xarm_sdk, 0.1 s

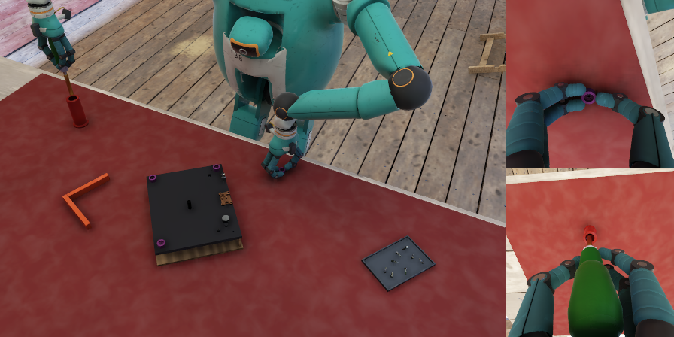R 383 -496 226, 0 0 -100, 1 100 0, 12, tips 0 -16 144, 12 19 146, -12 7 146. L 292 172 2, 0 0 -100, -85 53 0, 12, tips 0 16 129, 12 -13 131, -12 -13 130. Base. Camera 1147 494 918, -64 -31 -70, -44 90 1
right.set_servo_cartesian([383.0, -496.3, 226.1, -179.9, 0.2, 179.5])
right.set_gripper_position(83)
right.move_thumb(0.0, -16.4, 144.4)
right.move_index(11.5, 19.1, 146.0)
right.move_middle(-11.5, 6.9, 145.6)
left.set_servo_cartesian([291.5, 172.3, 1.7, -180.0, -0.2, -121.8])
left.set_gripper_position(83)
left.move_thumb(0.0, 16.2, 129.4)
left.move_index(11.5, -13.1, 131.0)
left.move_middle(-11.5, -13.2, 130.3)
base.move(0.0, 0.0, 0.0)

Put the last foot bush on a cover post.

right.set_servo_cartesian([382.9, -496.1, 227.1, -179.9, 0.2, 179.5])
right.set_gripper_position(0)
right.move_thumb(0.0, 3.7, 135.3)
right.move_index(11.5, -4.8, 135.1)
right.move_middle(-11.5, -1.7, 141.8)
left.set_servo_cartesian([291.4, 172.4, 1.6, -180.0, -0.2, -121.8])
left.set_gripper_position(56)
left.move_thumb(0.0, 13.2, 128.4)
left.move_index(11.5, -10.1, 130.0)
left.move_middle(-11.5, -11.2, 130.3)
base.move(0.0, 0.1, 0.0)
